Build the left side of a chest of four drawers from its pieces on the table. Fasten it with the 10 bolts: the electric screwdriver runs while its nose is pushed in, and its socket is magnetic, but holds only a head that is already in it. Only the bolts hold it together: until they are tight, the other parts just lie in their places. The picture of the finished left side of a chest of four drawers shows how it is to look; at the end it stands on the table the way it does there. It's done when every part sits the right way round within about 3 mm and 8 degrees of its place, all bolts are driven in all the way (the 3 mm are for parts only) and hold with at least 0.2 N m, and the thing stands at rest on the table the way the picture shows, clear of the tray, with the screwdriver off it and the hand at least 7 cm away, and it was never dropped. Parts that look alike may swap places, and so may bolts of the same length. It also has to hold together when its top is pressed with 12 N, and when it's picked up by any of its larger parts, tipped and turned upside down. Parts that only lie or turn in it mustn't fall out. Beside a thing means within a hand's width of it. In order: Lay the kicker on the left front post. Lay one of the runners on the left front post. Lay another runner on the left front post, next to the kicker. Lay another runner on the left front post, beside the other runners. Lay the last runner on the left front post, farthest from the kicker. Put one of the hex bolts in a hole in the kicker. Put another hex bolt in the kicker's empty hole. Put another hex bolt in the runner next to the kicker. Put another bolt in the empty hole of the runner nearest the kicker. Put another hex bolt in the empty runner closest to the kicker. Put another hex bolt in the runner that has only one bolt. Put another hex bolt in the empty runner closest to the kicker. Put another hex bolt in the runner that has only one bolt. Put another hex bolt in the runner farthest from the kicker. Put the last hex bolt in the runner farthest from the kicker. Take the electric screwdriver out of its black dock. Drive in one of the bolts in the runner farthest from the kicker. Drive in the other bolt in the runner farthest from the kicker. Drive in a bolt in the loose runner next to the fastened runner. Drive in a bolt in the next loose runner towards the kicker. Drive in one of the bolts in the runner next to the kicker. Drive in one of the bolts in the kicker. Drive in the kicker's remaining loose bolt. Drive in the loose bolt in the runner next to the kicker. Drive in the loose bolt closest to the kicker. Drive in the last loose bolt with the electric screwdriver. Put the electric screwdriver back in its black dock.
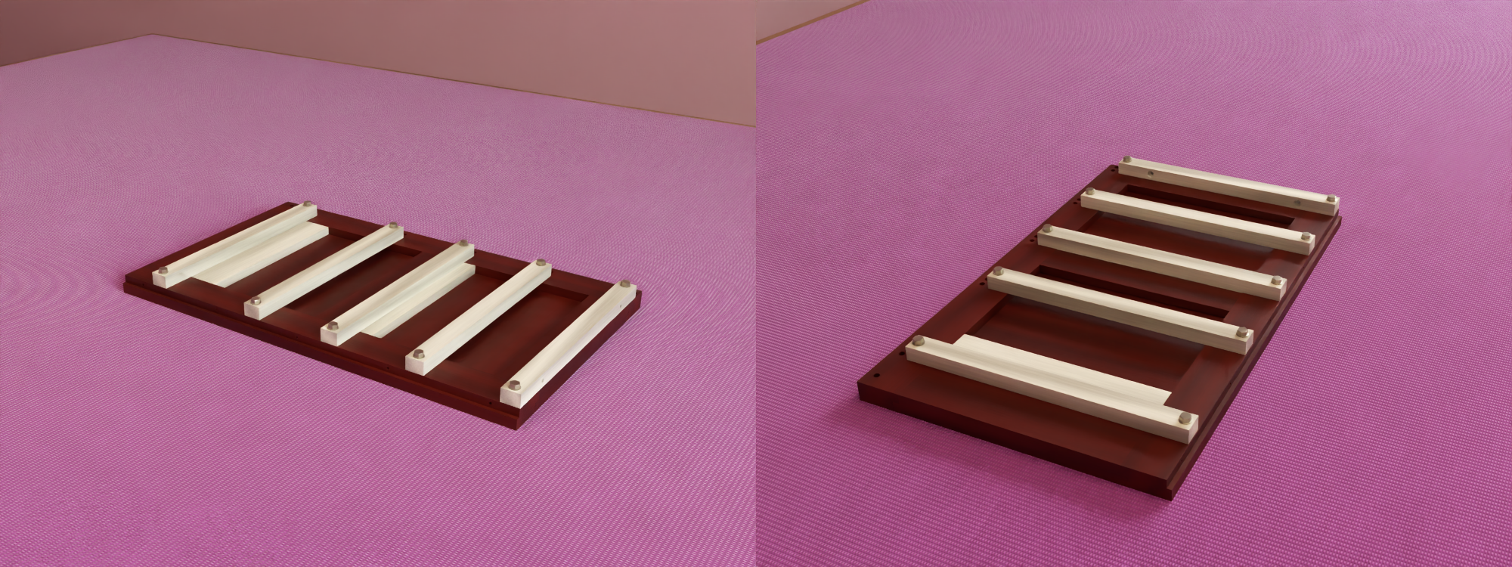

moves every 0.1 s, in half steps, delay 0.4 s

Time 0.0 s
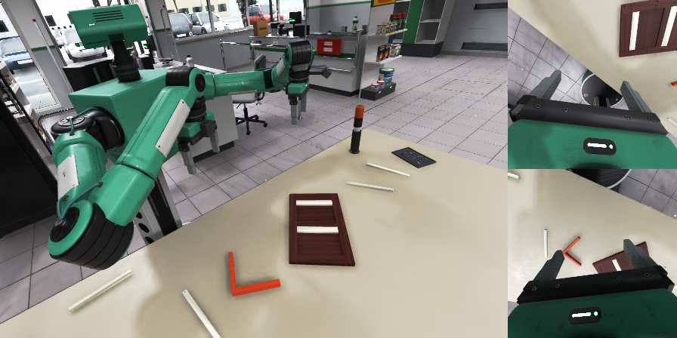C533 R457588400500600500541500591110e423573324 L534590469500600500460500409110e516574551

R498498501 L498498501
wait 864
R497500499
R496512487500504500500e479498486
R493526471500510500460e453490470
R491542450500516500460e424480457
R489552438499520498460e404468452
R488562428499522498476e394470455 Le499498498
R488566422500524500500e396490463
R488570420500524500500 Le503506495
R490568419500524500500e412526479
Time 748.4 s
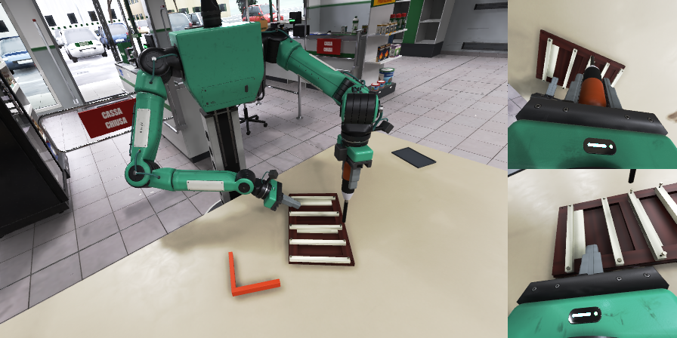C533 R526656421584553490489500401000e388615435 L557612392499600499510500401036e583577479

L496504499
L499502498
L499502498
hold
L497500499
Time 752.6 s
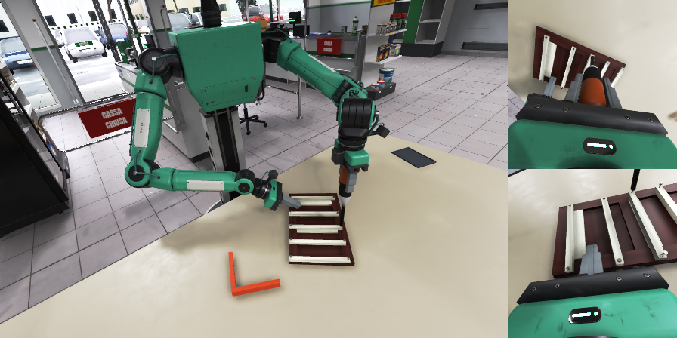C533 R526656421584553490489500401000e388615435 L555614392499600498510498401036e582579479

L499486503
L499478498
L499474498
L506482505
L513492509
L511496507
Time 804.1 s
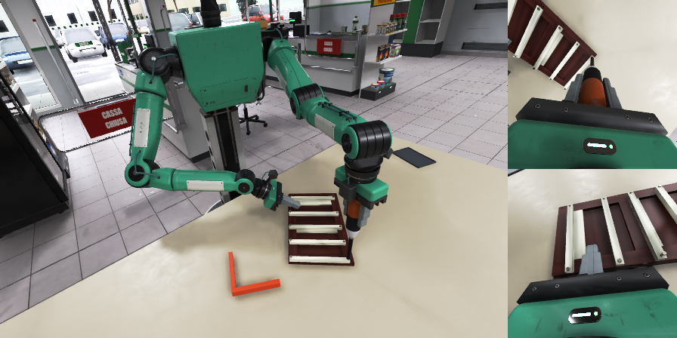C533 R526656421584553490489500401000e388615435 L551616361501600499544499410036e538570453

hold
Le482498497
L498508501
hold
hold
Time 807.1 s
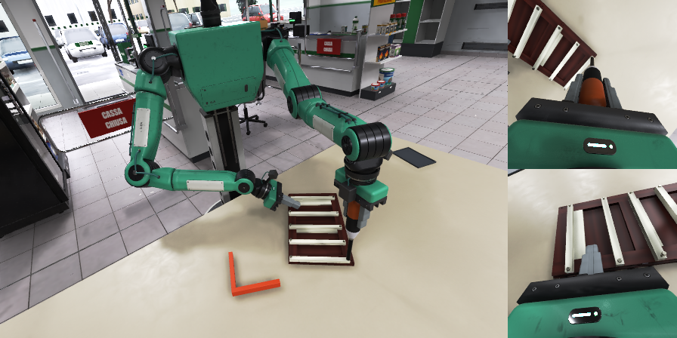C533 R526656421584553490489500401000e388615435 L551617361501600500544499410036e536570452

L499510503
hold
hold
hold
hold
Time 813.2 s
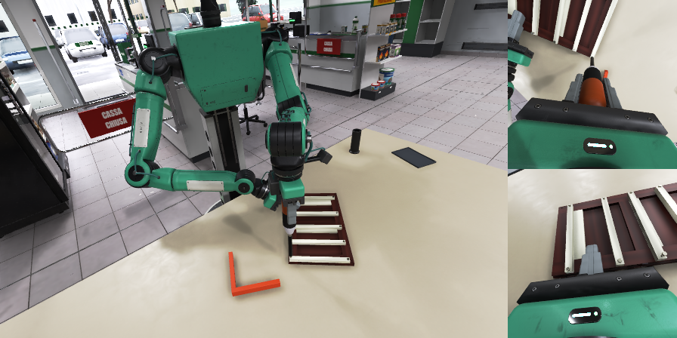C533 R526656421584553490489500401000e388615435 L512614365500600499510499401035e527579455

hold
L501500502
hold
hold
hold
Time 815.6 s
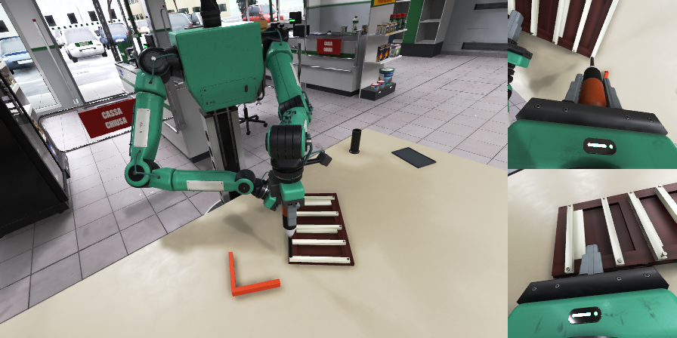C533 R526656421584553490489500401000e388615435 L512615366500600499510499401035e528580455

hold
L500510500
hold
hold
L501506502500500500500
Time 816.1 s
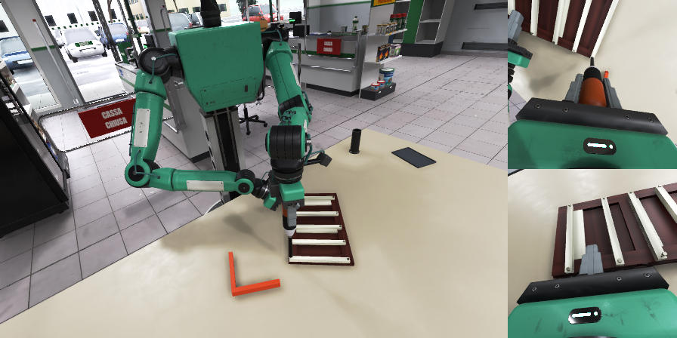C533 R526656421584553490489500401000e388615435 L512615366500600499510499401035e528580455

L501508502
hold
hold
L502508499
hold
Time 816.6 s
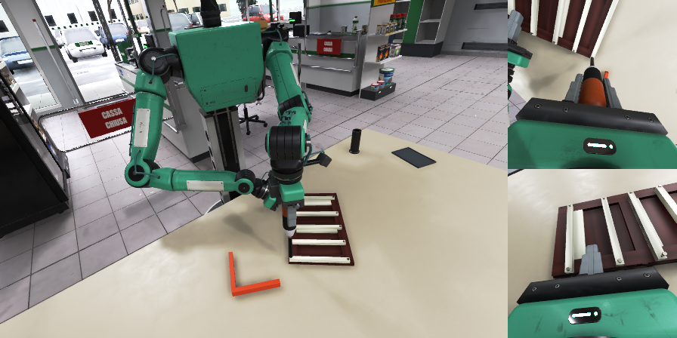C533 R526656421584553490489500401000e388615435 L512616366501600499510499401035e528580455

hold
L501508502
hold
hold
hold
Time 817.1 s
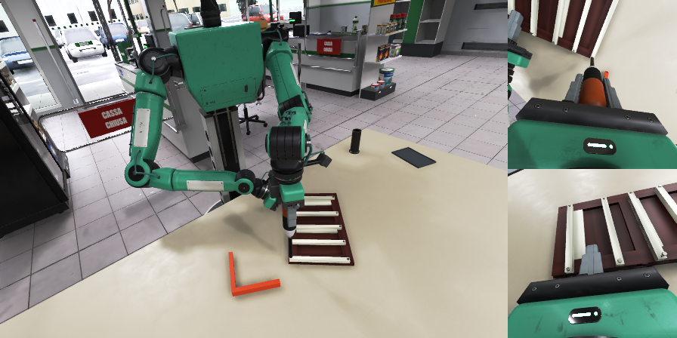C533 R526656421584553490489500401000e388615435 L512616366500600499510499401035e528579455

Le455514503
hold
hold
L503508501
hold
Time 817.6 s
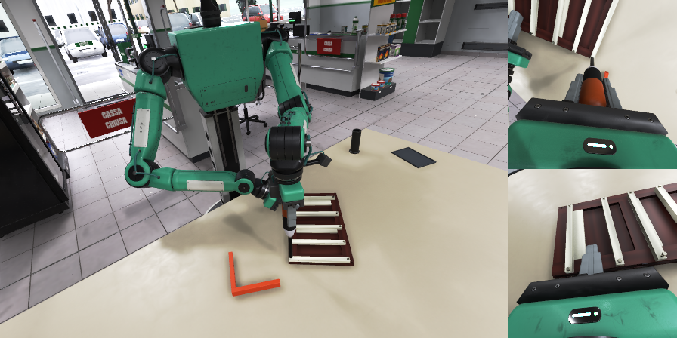C533 R526656421584553490489500401000e388615435 L512616366500600499510499401035e524581456

hold
L500510500
hold
hold
hold
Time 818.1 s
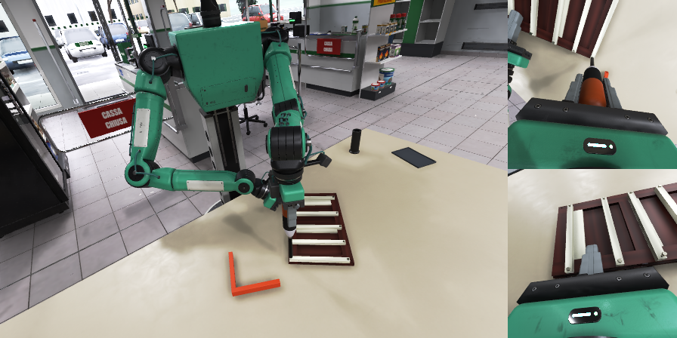C533 R526656421584553490489500401000e388615435 L512616366500600499510499401035e522581456

hold
hold
hold
L501510502
hold
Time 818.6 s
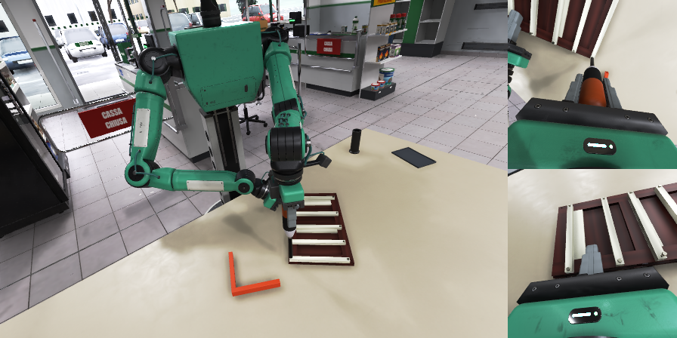C533 R526656421584553490489500401000e388615435 L512616366500600499510499401035e522581456

hold
hold
hold
hold
hold
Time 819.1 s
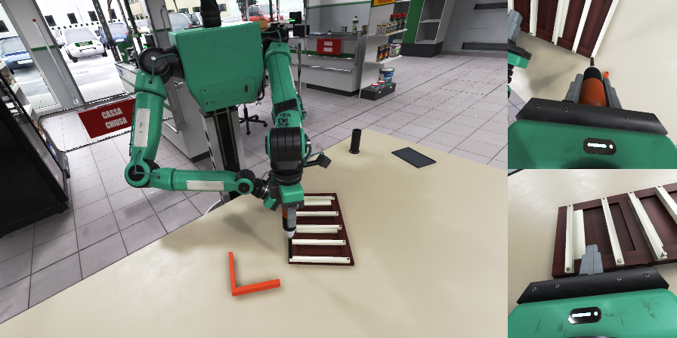C533 R526656421584553490489500401000e388615435 L512617366501600499510499401035e522582456

hold
hold
L503510501
hold
hold
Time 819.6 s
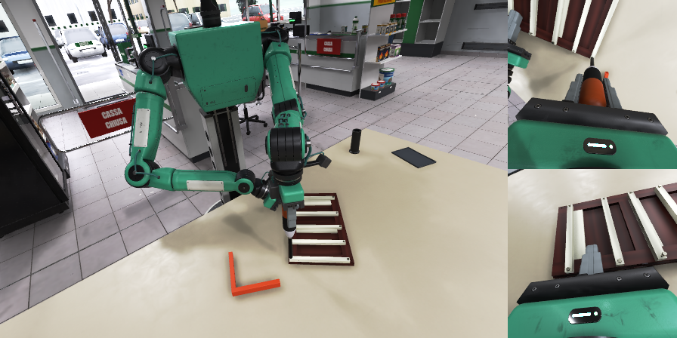C533 R526656421584553490489500401000e388615435 L512617366501600499510499401035e522582456

hold
hold
hold
hold
L501510502
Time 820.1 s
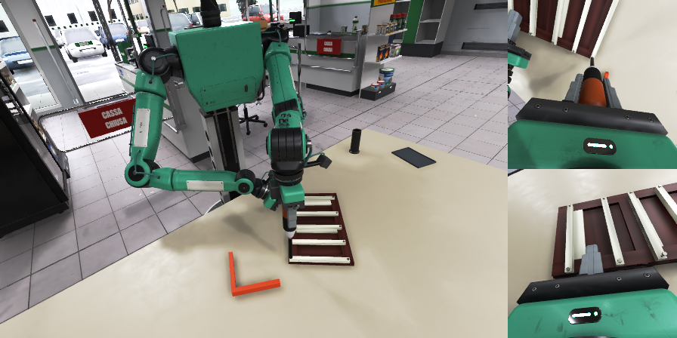C533 R526656421584553490489500401000e388615435 L512617366500600499510499401035e522582456

hold
hold
hold
hold
hold
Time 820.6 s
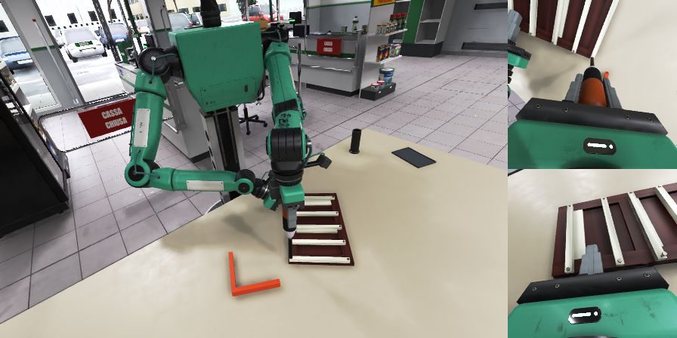C533 R526656421584553490489500401000e388615435 L512617366500600499510499401035e522582456

hold
L501510502
hold
hold
hold
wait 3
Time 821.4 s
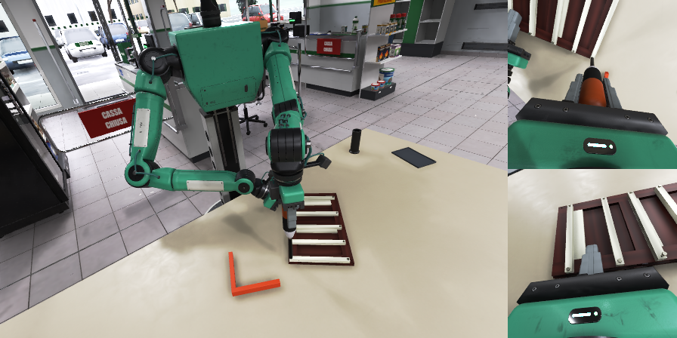C533 R526656421584553490489500401000e388615435 L512617366500600499510499401035e522582456

Le475504501
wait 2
L503504501
L502482499e511490495
L502462508e524492497
L508450533e541514510
L514456560e554536525
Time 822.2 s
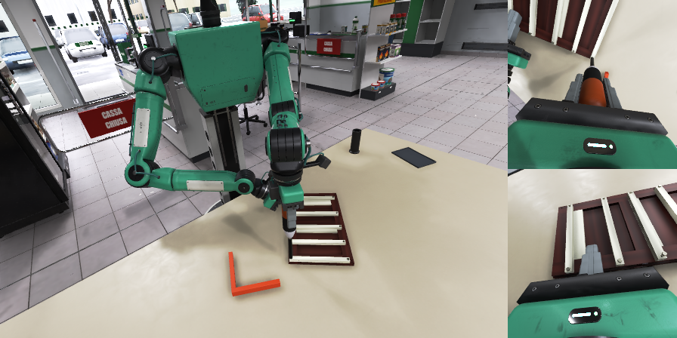C533 R526656421584553490489500401000e388615435 L512617366500600499510499401035e519582456

L518474572e581540533
L516498564e597524531
L511520543
L504526520e526512515
L499516504
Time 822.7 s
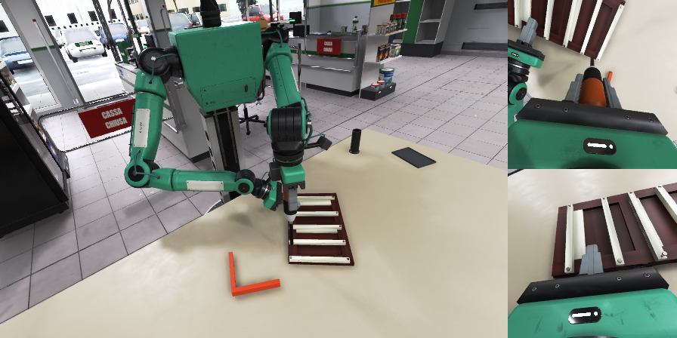C533 R526656421584553490489500401000e388615435 L514608374501600498510498401035e527586459

L501504502
hold
hold
hold
hold
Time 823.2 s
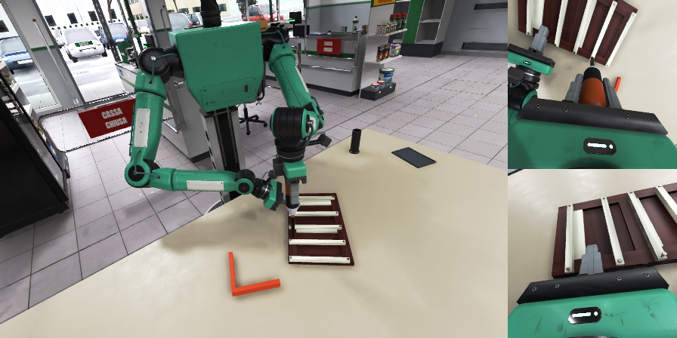C533 R526656421584553490489500401000e388615435 L516612381500600499510499401035e541591464

hold
hold
hold
hold
hold
hold
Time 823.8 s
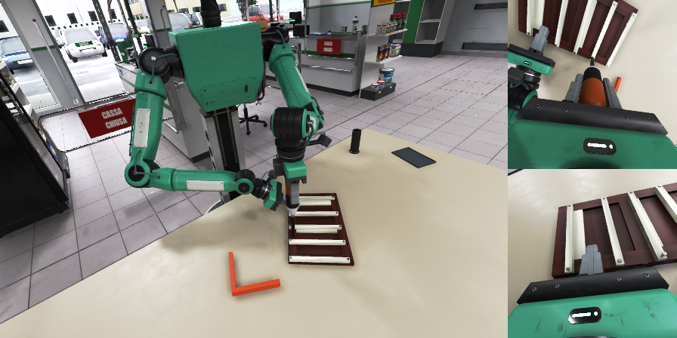C533 R526656421584553490489500401000e388615435 L516612382500600499510499401035e541591464

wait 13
L497498499
L493500498
L491502499
L489504499
L491504499
L496504499
L500502500
L502502499
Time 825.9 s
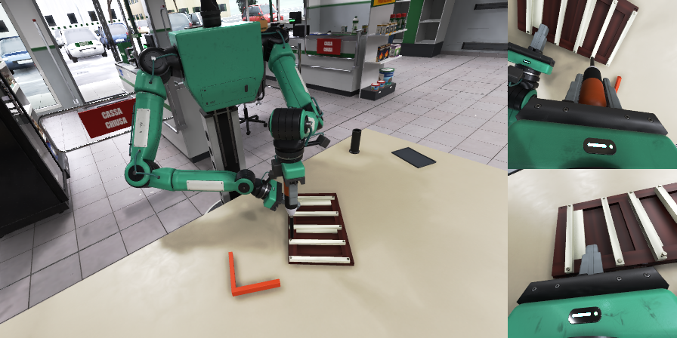C533 R526656421584553490489500401000e388615435 L514613381500600499510499401035e540591464

L502502499
L500502500
L500502500
hold
L500502500
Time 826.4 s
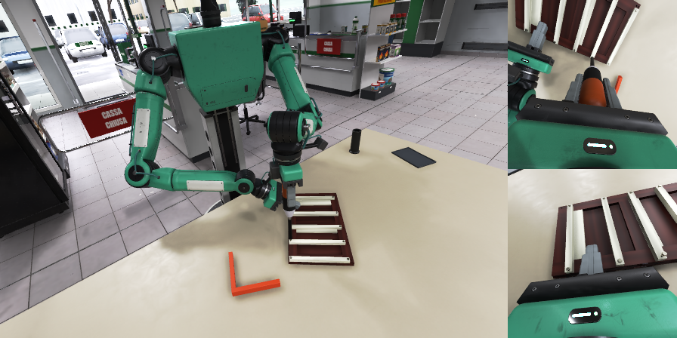C533 R526656421584553490489500401000e388615435 L514614381500600499510499401035e539592464

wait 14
L500504500
hold
L500506500
hold
hold
L500506500
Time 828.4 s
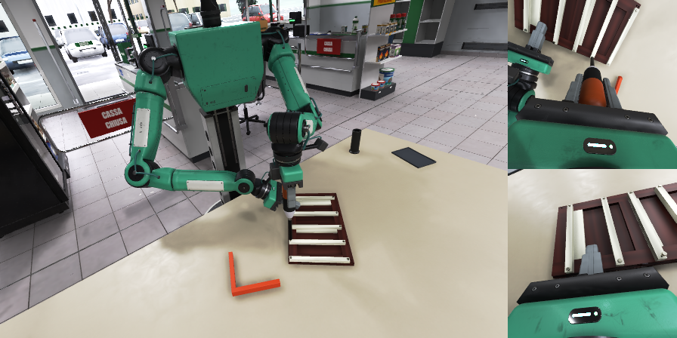C533 R526656421584553490489500401000e388615435 L514614381500600499510499401035e539592464

hold
hold
L500506500
hold
hold
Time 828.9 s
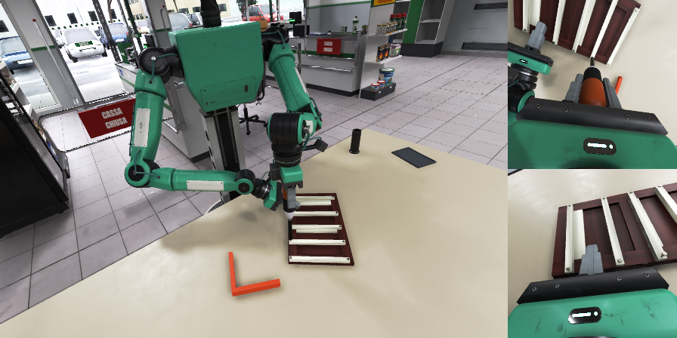C533 R526656421584553490489500401000e388615435 L514615381500600499510499401035e539592464

hold
L500506500
hold
L500504500
L500506500
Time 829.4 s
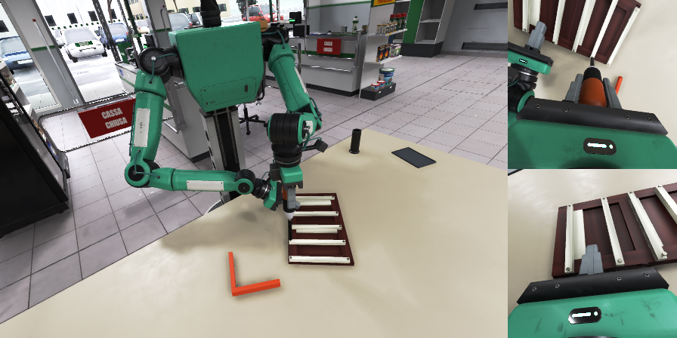C533 R526656421584553490489500401000e388615435 L514615381500600499510499401035e539592464

hold
hold
L500506500
hold
hold
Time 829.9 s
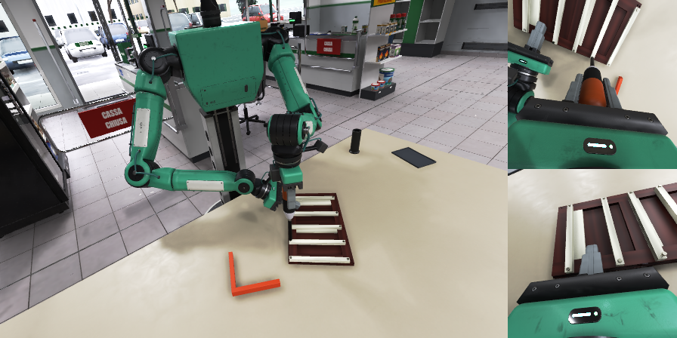C533 R526656421584553490489500401000e388615435 L514616381500600499510499401035e539592465

hold
hold
hold
hold
Le425532507
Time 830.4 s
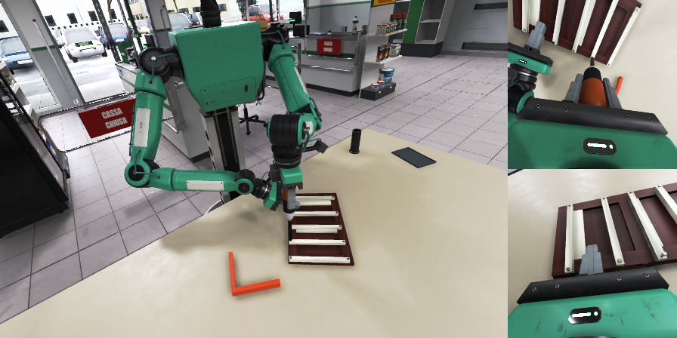C533 R526656421584553490489500401000e388615435 L514616381500600499510499401035e539592465

hold
hold
hold
L503508501
hold
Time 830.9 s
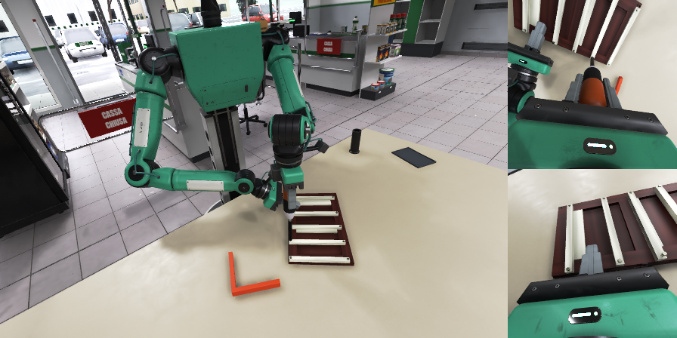C533 R526656421584553490489500401000e388615435 L514616381500600499511499401035e533595465

L500506500
hold
L500506500
hold
hold
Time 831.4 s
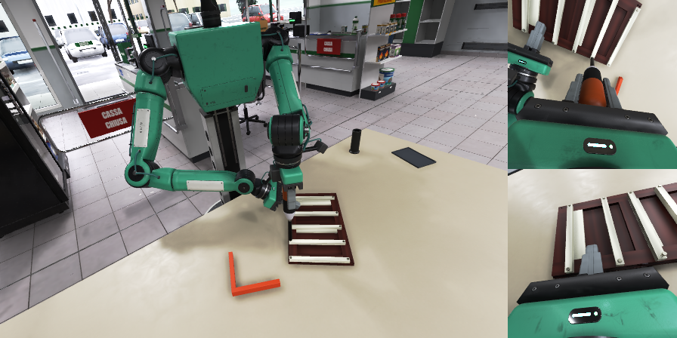C533 R526656421584553490489500401000e388615435 L514616381500600499510499401035e530597466

L500506500
L500508500
hold
L500506500
hold
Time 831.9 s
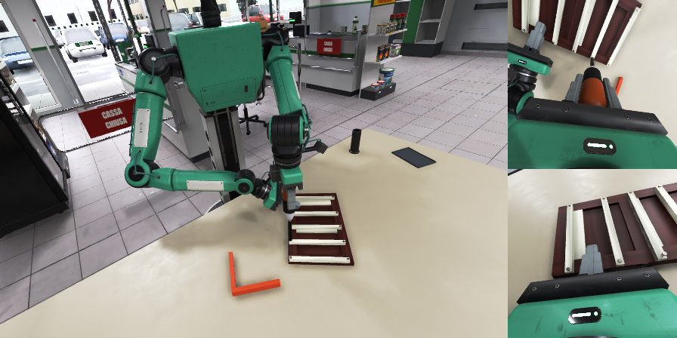C533 R526656421584553490489500401000e388615435 L514616381500600499510499401035e530597466

hold
hold
hold
Le458508505
hold
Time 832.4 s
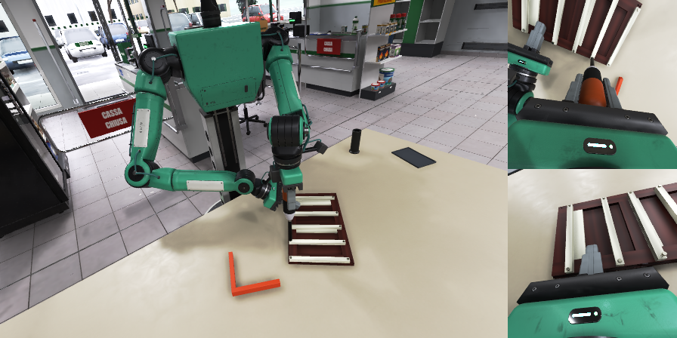C533 R526656421584553490489500401000e388615435 L514616381500600499510499401035e530597466

hold
hold
L500506500
L500508500
hold
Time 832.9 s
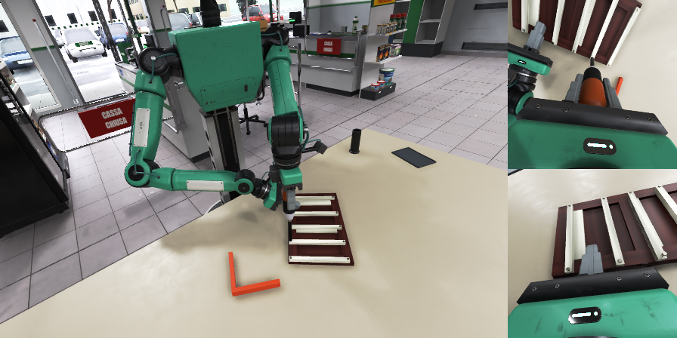C533 R526656421584553490489500401000e388615435 L513616381501600499510499401035e524597466

hold
hold
hold
hold
hold
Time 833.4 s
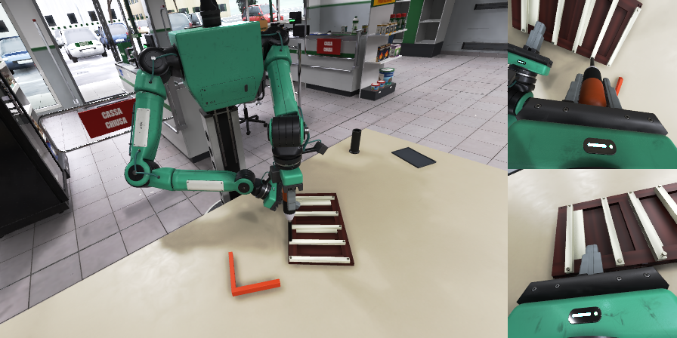C533 R526656421584553490489500401000e388615435 L514617381500600499510499401035e524598466

hold
L500506500
hold
hold
L500506500
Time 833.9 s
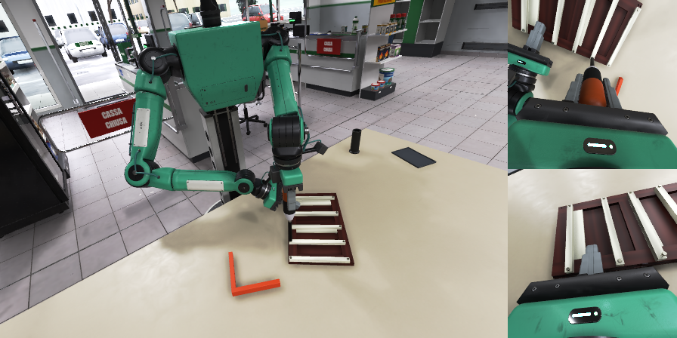C533 R526656421584553490489500401000e388615435 L514617381500600499510499401035e524598466

hold
hold
L500506500
hold
hold
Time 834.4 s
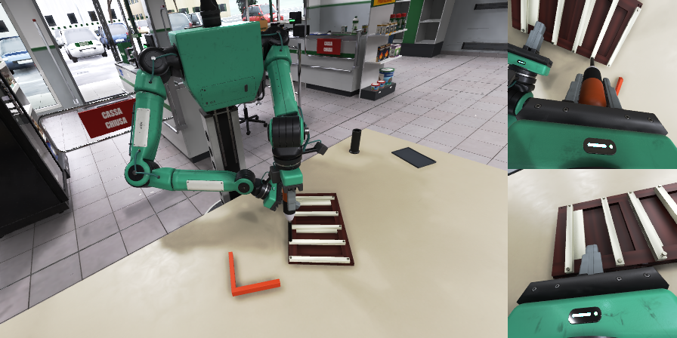C533 R526656421584553490489500401000e388615435 L514617381500600499510499401035e524598466

hold
L500508500
hold
L500506500
hold
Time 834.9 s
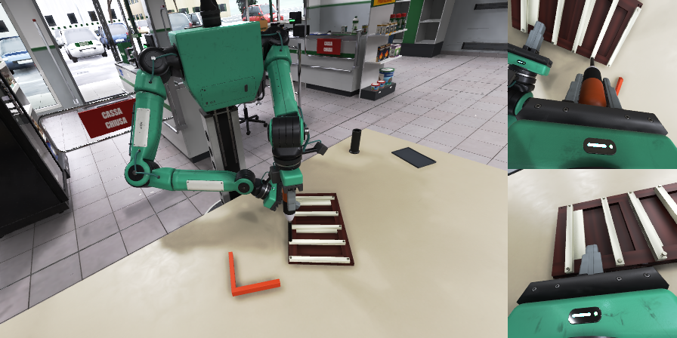C533 R526656421584553490489500401000e388615435 L514617381500600499510499401035e524598466

hold
hold
hold
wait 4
Le463508503
hold
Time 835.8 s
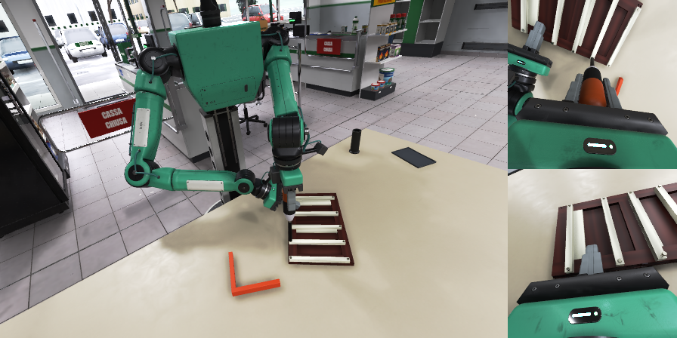C533 R526656421584553490489500401000e388615435 L514617381500600499510499401035e524598466

L498508501
hold
hold
hold
hold
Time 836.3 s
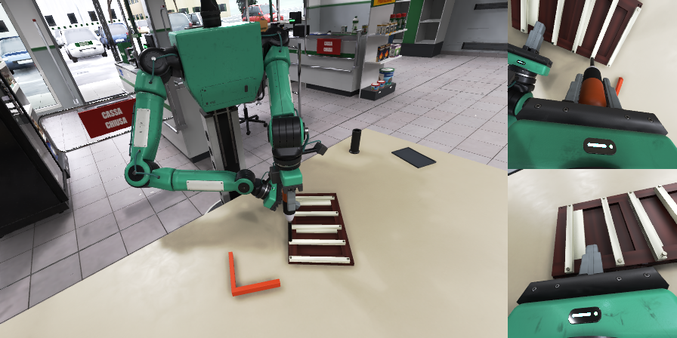C533 R526656421584553490489500401000e388615435 L513617381501600499510499401035e520598466

hold
hold
hold
hold
hold
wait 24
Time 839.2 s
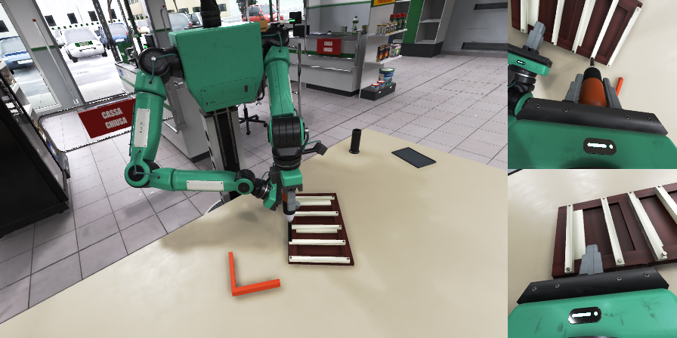C533 R526656421584553490489500401000e388615435 L514617381501600499510499401035e520598466

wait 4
L498492494498502501500e549488495
L499480498500506500500e612468489
L503474501501508502500e601464490
L507462515498514501500e575474498
L507452536498526501500e588472506
L513464555500534500500e602476519
L520484565501534502500e593488530
L517504555501528502500e572496530
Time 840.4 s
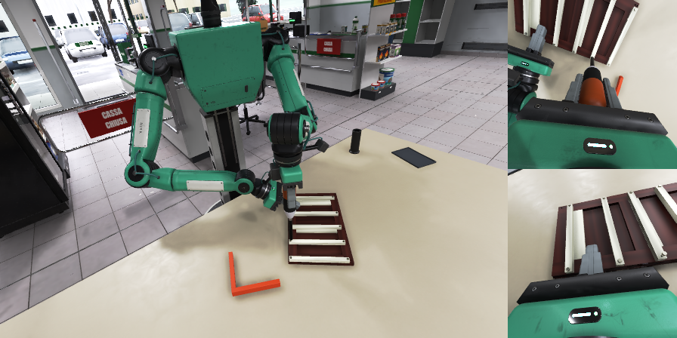C533 R526656421584553490489500401000e388615435 L514614381501600500506500400035e535594464

L508520533502520499500e550492520
L502520512502512499500e530490508
L499510503
hold
hold
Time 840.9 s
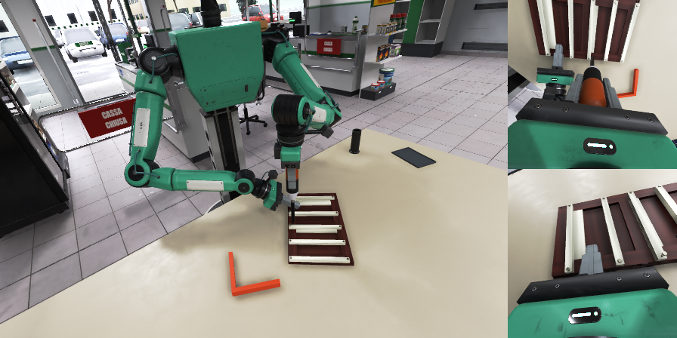C533 R526656421584553490489500401000e388615435 L518609395500600498479498402035e557590470

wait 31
L496498501
L492500502e502496499
L490502503
L490502503
L489502504e504496499
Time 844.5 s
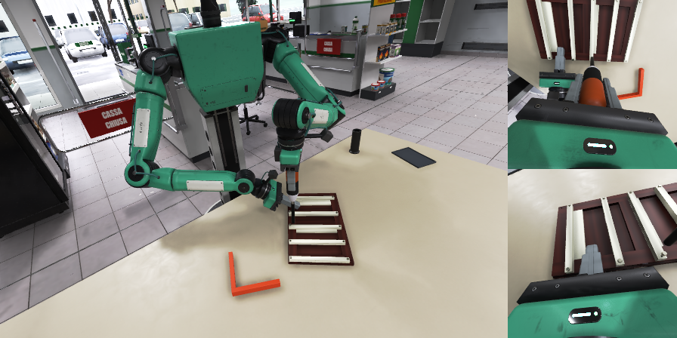C533 R526656421584553490489500401000e388615435 L518612395500600499476499403035e561589471

L492502502
L498502501e512488498
L500502500
L502502499e514484498
hold
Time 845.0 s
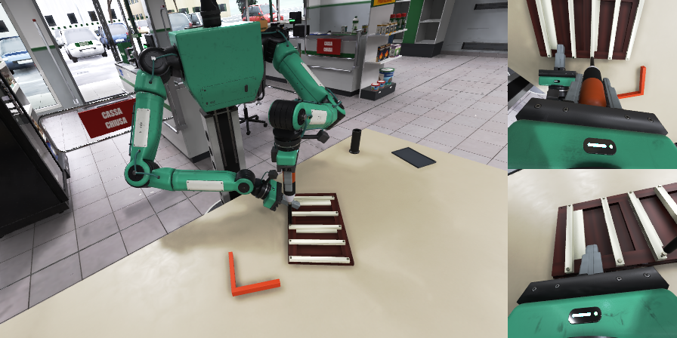C533 R526656421584553490489500401000e388615435 L515613396500600499476499403035e561589471

L502500499e512484498
L500500500e514484498
L500500500e512484498
Le510486497
Le510484497
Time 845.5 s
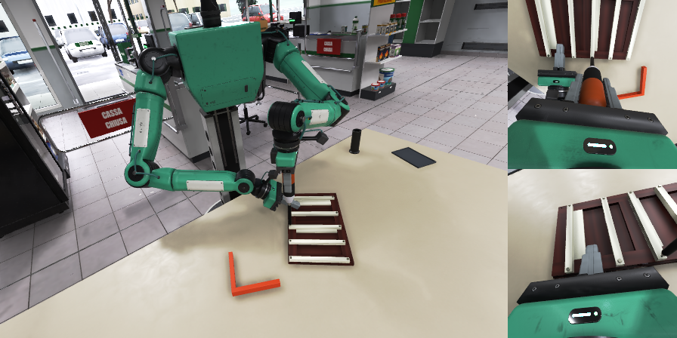C533 R526656421584553490489500401000e388615435 L515614396500600499476499403035e564586471

Le510484497
L499498498e510486497
hold
hold
hold
